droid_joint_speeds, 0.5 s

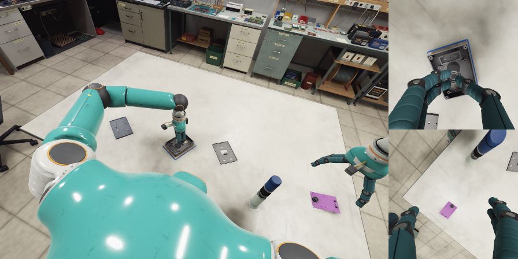R joints 67 102 -44 110 106 -94 -20, 381 -421 1053, 0 -1 -100, 64 76 0, 126, tips 0 -75 146, 12 74 147, -12 74 147. L joints 77 54 -72 99 79 -81 -74, 470 172 834, 0 0 -100, 71 70 0, 7, tips 0 12 145, 12 -12 146, -12 -11 146. Torso joints 469. Base. Camera -32 -62 1530, 64 20 -74, 38 -92 8

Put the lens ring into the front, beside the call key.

[0.00, 0.00, 0.00, 0.00, 0.00, 0.00, 0.00, 0.00, 0.000, 0.000, 0.000, 0.000, 0.000, 0.000, 0.000, 0.000, 0.000, 0.05, -0.25, -0.01, -0.43, -0.01, 0.02, -0.18, 1.00, 0.000, 0.000, 0.000, 0.000, 0.000, 0.000, 0.000, 0.000, 0.000, 0.000, 0.000, 0.000, 0.000]
